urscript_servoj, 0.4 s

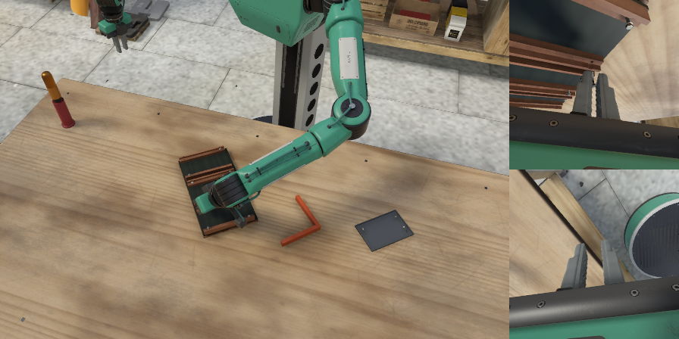R joints 44 84 -53 122 -99 85 130, 431 -441 159, 0 0 -100, -100 5 0, 18. L joints 68 40 -82 63 112 -65 -93, 712 243 64, 1 -57 -82, 96 -21 16, 6. Torso joints 639. Base. Camera 1186 827 1122, -49 -40 -77, -64 77 0
servoj([0.7657, 1.4589, -0.9205, 2.1285, -1.7262, 1.4878, 2.2708]) # right
rq_move(213) # right
servoj([1.1934, 0.6920, -1.4334, 1.1079, 1.9549, -1.1323, -1.6189]) # left
rq_move(241) # left
set_torso([0.639])
set_base([0.000, 0.000, 0.0000])

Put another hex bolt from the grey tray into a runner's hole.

servoj([1.1850, 0.6872, -1.4323, 1.1018, 1.9495, -1.1236, -1.6238]) # left
set_base([0.000, 0.000, -0.0001])
